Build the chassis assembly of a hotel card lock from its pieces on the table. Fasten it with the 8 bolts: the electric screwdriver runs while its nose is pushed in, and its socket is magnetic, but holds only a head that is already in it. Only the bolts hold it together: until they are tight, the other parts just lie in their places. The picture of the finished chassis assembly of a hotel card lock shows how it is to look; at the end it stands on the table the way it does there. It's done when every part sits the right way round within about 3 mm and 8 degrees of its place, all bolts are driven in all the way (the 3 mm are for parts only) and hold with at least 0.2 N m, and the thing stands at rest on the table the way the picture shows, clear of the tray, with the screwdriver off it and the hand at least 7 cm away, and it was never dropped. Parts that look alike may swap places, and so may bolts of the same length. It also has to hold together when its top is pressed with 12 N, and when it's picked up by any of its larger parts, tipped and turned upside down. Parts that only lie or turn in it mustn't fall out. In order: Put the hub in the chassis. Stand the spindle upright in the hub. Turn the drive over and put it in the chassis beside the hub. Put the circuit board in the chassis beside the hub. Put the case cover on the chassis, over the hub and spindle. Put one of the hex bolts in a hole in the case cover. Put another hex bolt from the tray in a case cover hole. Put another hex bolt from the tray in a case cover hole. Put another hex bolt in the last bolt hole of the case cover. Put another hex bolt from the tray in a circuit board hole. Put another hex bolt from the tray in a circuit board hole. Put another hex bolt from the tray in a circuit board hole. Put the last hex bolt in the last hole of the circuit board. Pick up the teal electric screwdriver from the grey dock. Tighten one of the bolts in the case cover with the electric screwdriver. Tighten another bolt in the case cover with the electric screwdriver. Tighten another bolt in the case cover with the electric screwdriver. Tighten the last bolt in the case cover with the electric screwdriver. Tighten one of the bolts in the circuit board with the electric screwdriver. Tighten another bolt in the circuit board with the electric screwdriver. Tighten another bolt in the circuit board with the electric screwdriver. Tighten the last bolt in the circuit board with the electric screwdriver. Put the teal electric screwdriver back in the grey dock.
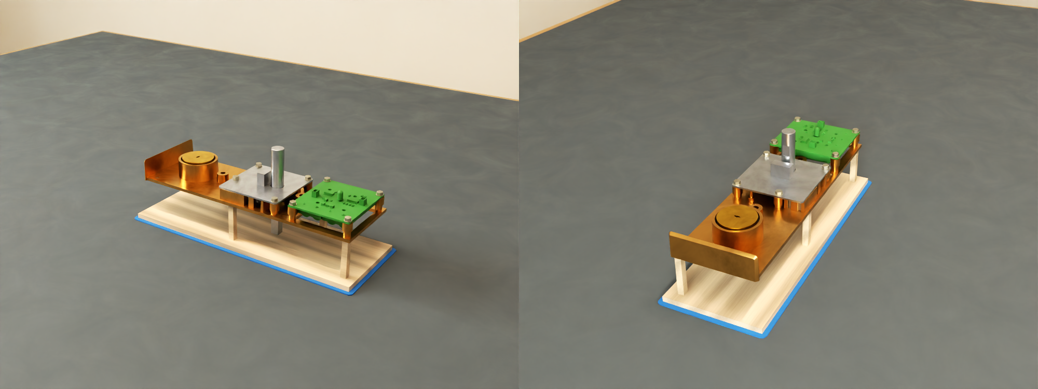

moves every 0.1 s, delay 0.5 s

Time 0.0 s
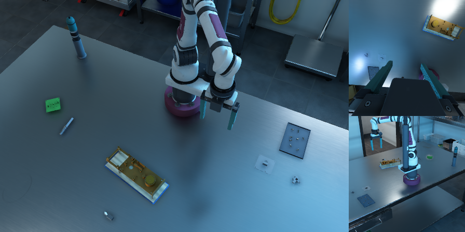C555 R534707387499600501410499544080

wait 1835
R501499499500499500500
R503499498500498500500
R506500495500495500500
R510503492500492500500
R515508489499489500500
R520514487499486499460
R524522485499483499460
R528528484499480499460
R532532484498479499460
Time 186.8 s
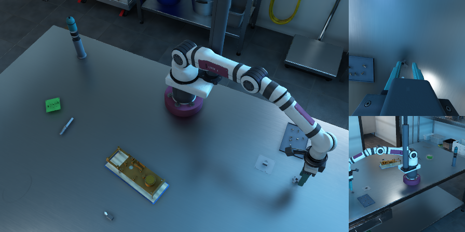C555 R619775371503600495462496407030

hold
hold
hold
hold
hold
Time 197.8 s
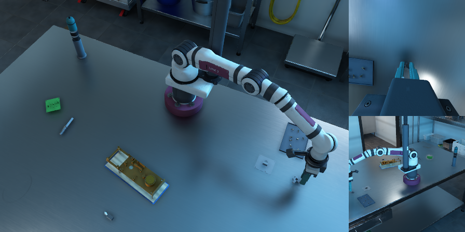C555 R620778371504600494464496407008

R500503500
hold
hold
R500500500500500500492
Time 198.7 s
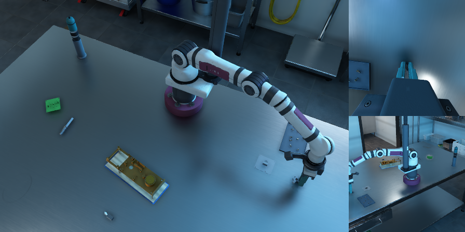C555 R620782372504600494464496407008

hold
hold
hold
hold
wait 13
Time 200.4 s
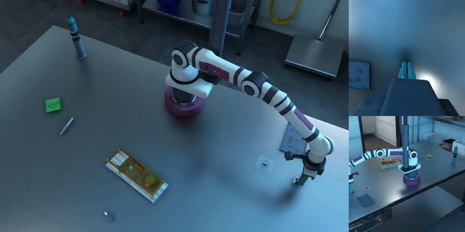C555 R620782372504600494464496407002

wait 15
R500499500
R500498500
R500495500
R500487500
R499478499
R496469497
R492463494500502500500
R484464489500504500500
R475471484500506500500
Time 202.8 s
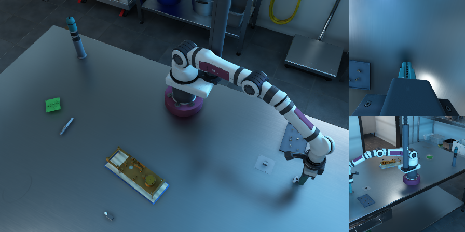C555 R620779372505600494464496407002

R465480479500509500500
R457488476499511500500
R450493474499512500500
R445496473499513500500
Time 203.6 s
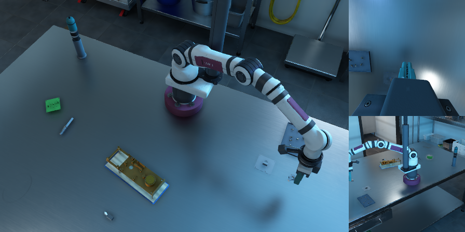C555 R601759359506600492448496414002

R441501487498514501500
R440501490498514501500
R441501493499514500500
R441501495499514500500
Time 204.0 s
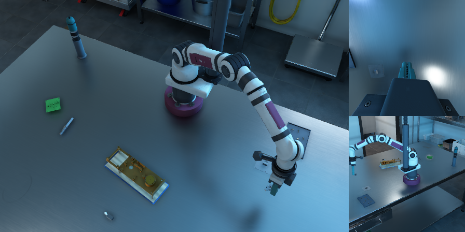C555 R577759349505599490433496426002

R442501499499514501500
R442501502499514501500
R444501504499514501500
R445501506499514501500
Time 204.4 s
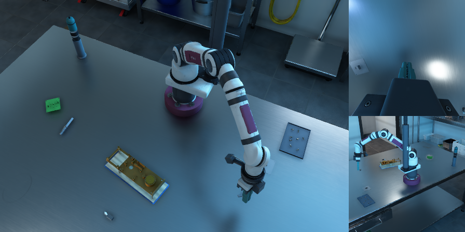C555 R556759345504599487421495438002

R446501509499513501500
R446502511499513501500
R447501514499514501500
R448500516499514501500
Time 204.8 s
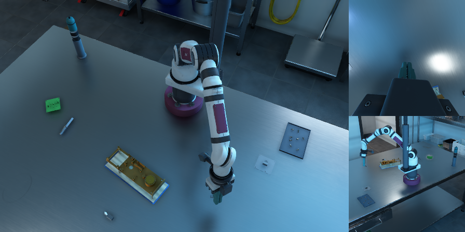C555 R530760344501599484410495457002

R450499517499514501500
R452499519499513501500
R453499522499514501500
R454499524499514501500
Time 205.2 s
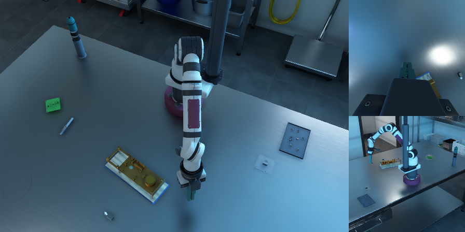C555 R510760348499598482404494473002

R456500526499514501500
R458500527499513502500
R461501529500513502500
R465502529500513501500
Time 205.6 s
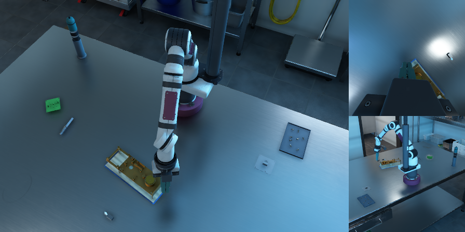C555 R490759355495598481401494492002

R471506526500511501500
R478510521500509501500
R484512516500506501500
R489512511500504501500
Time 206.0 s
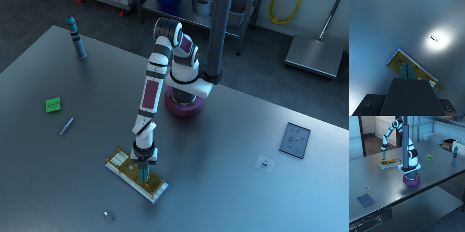C555 R470759367490597480401493513002

R494509506
R498507502500501500500
hold
hold
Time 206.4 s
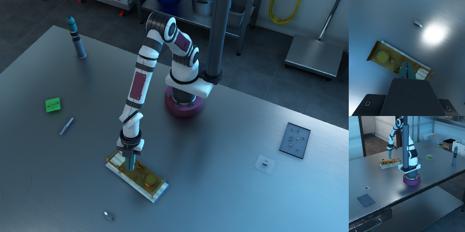C555 R461762375488597480403493525002

R500500500
hold
hold
hold
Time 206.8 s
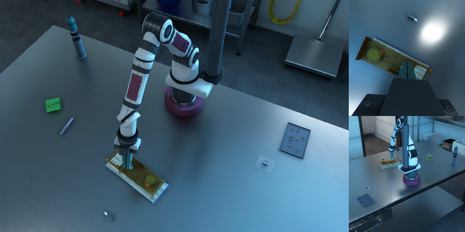C555 R459766377487597481404493528002

hold
hold
hold
hold
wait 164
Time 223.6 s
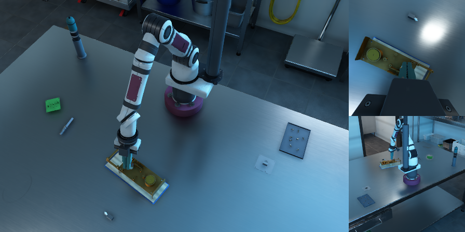C555 R459766377487597481404493528002

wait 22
R500501500499500501500
R500503500498499501500
R500504500498498501500
R500505499
R500505499
R500505500
R500504500
R500503500
R500502500
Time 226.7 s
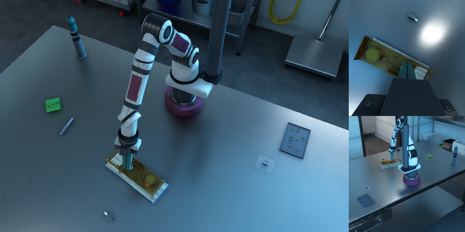C555 R459767377486597478404492526002

R500502500
hold
R501501500
R501500501
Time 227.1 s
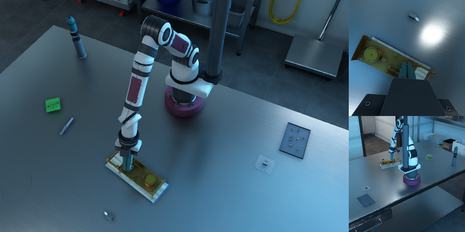C555 R459769377486597478404492526002

hold
R500500501502500498500
R500502500505499496500
R500503499507498495500
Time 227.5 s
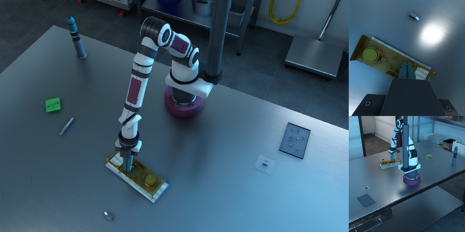C555 R459770377486597478404492526002

R500503499507497495500
R501503499506497495500
R501503499505497496500
R501502499503495498500
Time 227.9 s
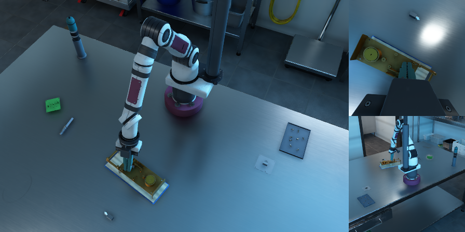C555 R459770377488597480404493526002

R501502499502492499500
R501501499500491500500
R501501498499490500500
R501500498499492500500
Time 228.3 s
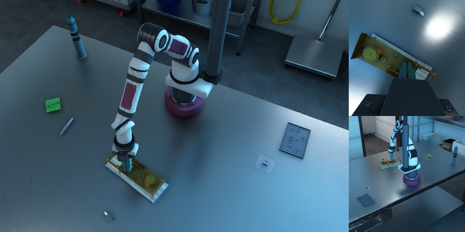C555 R459771377495599490402498522001

hold
hold
hold
hold
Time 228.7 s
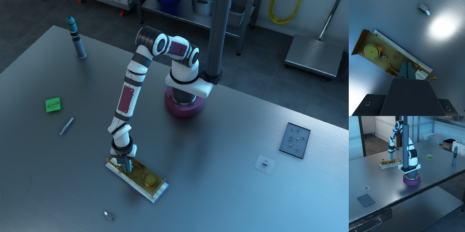C555 R459771377498600492400499509002

hold
hold
hold
hold
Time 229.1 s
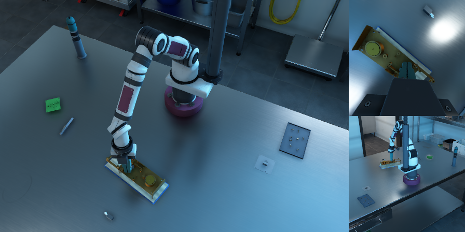C555 R459771377498600492400499505001

hold
hold
R500501498499500500514
R500501498499500500507
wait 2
R500500500
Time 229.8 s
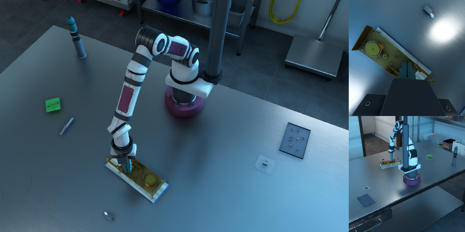C555 R459771377498600492400499505001

hold
hold
hold
hold
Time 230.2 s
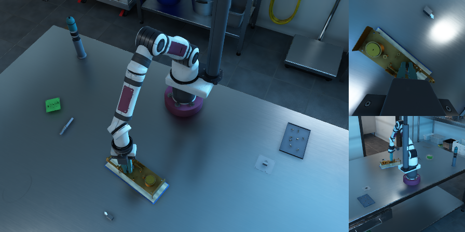C555 R460771376498600491400499505007

hold
hold
hold
hold
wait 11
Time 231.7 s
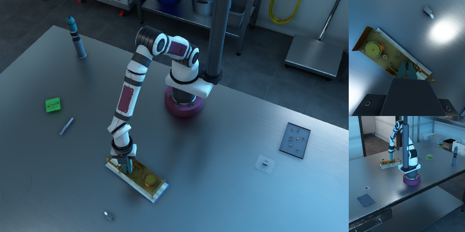C555 R460771376498600491400499506007

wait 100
R500498500
R500496500
R500493500
R497489501
R491485502501501500500
R483485504501503500500
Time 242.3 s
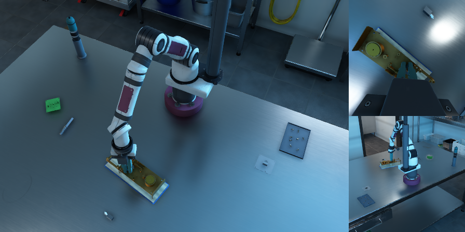C555 R460771376498600491400499506007

R474488508501504500500
R467492511501505500493
R461496515502506501500
R457498519502506501500
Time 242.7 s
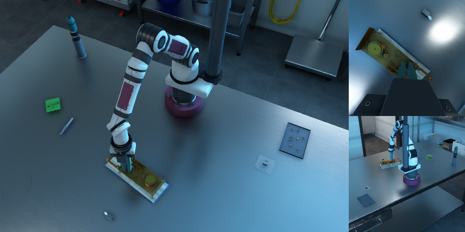C555 R457766377498600492400499506007

R455500521502506501500
R453501523502506501500
R454501526502507501500
R456501529502507501500
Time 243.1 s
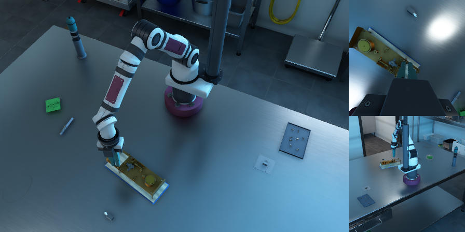C555 R445763381498600493401499513001

R457501532502507501500
R458500534501507500500
R459500535501507500500
R461501537502506501500
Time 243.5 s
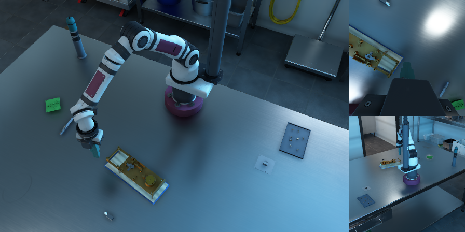C555 R424763391497600496403498523000

R461501539502506501500
R463502540502507500500
R468506538502506500500
R473511534502505500500
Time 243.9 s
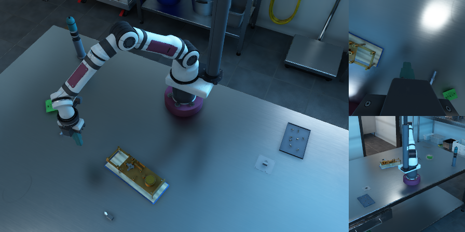C555 R409763403498600497405499531000

R479516528501504500500
R484519522501503501500
R490520515501502501500
R495517509
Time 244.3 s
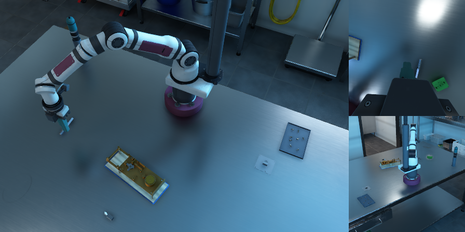C555 R392764421499600500408499540000

R498513503
R500509500
hold
hold
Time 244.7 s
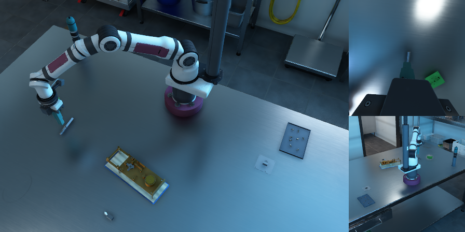C555 R387772429499600501410499544000

hold
hold
hold
hold
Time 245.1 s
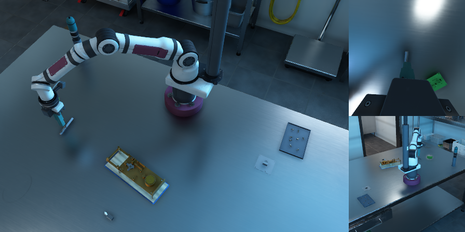C555 R386775429499600501410498544000

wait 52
R500501500
R499502500
R499505499
R499509498
R500510498
R500510498
R500508499
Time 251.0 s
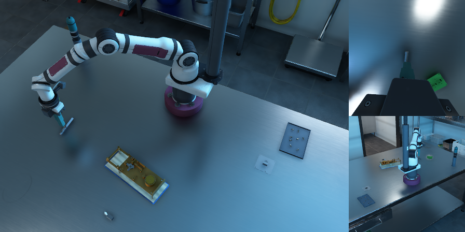C555 R386775429499600501410498544000

R500506499
R502504499500501500500
R505502498500502500500
R506501497500503500500
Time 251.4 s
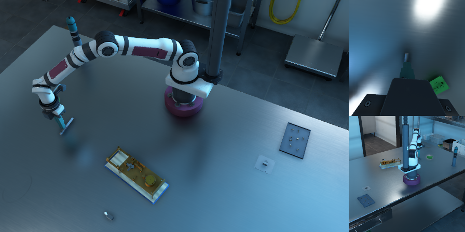C555 R386779429499600501410499544000

R506501498500503500500
R504499499
R502496500
R501492500
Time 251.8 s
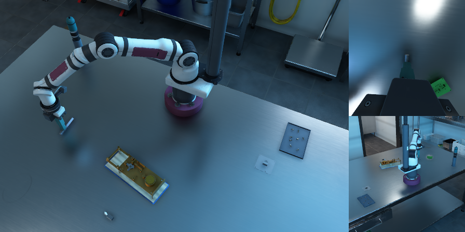C555 R387780428499600501411498546000

R500489500
R500489499
R500491499
R500495500
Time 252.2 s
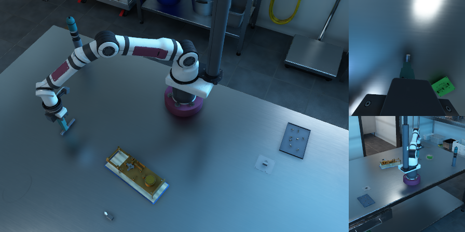C555 R388779427499600501412498548000

hold
hold
hold
hold
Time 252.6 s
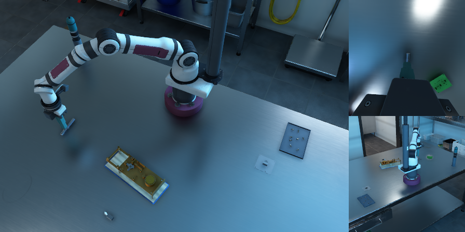C555 R388775427499600501412498547000

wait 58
R500499500500501500500
R500498500500503500500
R500496500500506500500
R499493500500510500500
R499492500501516499500
R499493500502521499500
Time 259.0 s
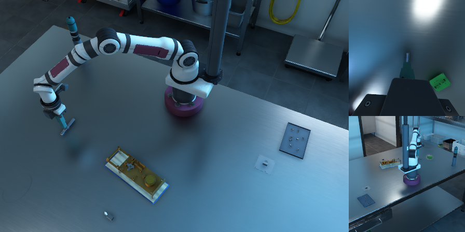C555 R388775427499600501412498548000

R500495500503527500500
R500498500503532501500
R500501500503534501530
R500503500503536500500
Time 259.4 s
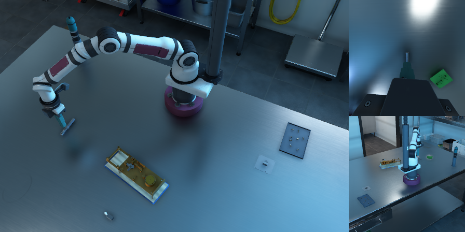C555 R388772427500600502423498563000

R500503501504537501500
R500503501504536502500
R500503500504536502500
R499503500504536502500
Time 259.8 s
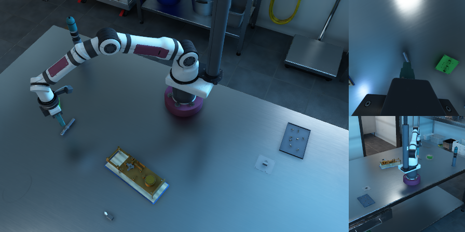C555 R387772427501600506459495591008

R499503500504536503500
R500503500504536504500
R501503500504536504500
R500503499504536504500
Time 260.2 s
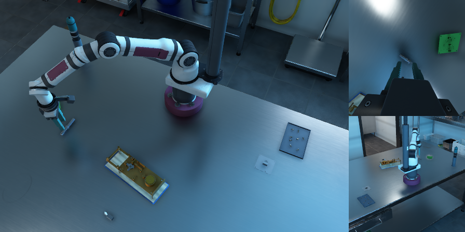C555 R387773427503599510503489599030

R499502499504536505500
R499502500505536505500
R500503501505536505500
R499503501505536506500
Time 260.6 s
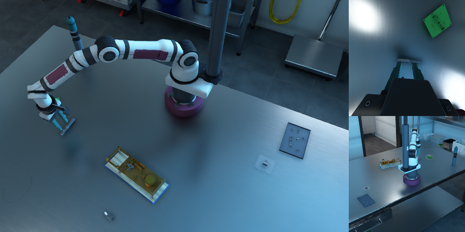C555 R386774428505599515558485580030

R500503500505536506500
R500503500505535507500
R500502500505535507500
R499502500505534507500
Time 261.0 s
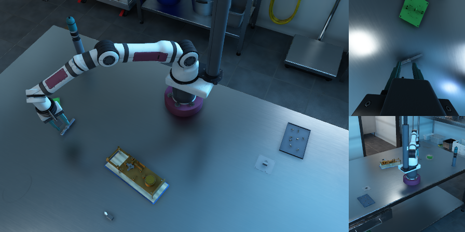C555 R386775429506598518588486545030

R499502499504530506500
R500502500504525506500
R500502500503518504500
R500501500502512503500
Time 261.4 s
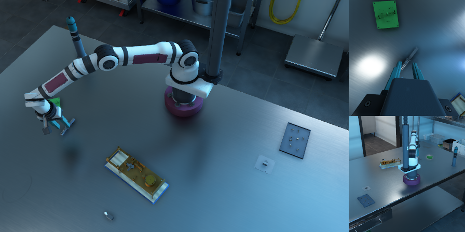C555 R386776429508597522599495488030

R500501500501506502500
R500500500
R500500500500500500500
hold
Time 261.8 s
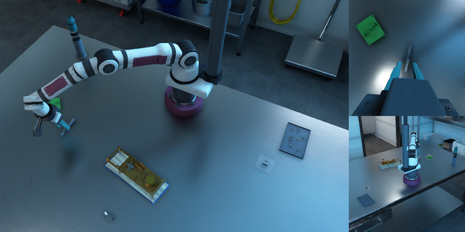C555 R386777430509597524590503457030

hold
hold
hold
hold
hold
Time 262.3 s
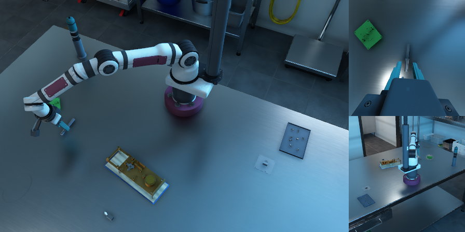C555 R386777430508597525589504454030

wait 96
R500500500500500500490
R500502500
R500505500
R500508500
R500510500
R500510500500501500500
R500508500
R500505500
R500503499
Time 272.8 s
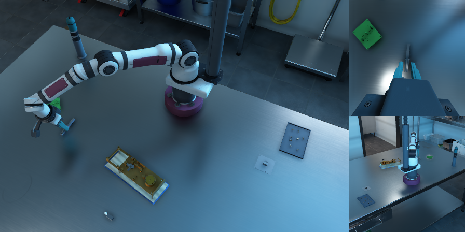C555 R386779430508597525589504454020

hold
hold
R500500500500500500480
hold
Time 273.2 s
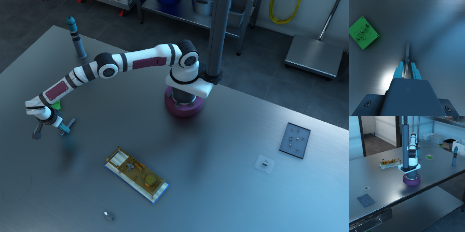C555 R386782430509597525588504453020

hold
hold
hold
hold
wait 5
